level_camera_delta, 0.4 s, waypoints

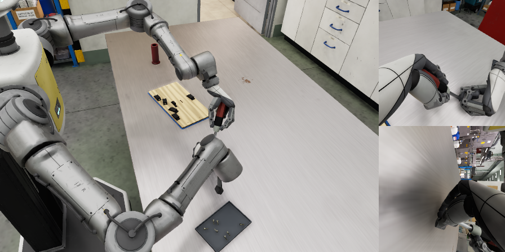R 78 785 699, 34 67 66, -88 -1 47, 0, tips 19 45 122, 20 57 123, 7 48 70, -11 45 62. L 105 692 763, -25 79 -56, -96 -26 6, 19, tips 15 -30 133, 27 -64 135, 7 -67 134, -11 -46 60. Base. Camera 794, 0 67 74, 100 0 0

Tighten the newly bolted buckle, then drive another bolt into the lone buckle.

R501498502500500500501t498504499i501496499m500500500r500499501 L500497501500500500485t491473490i497511496m500512494r500501501 B500499500
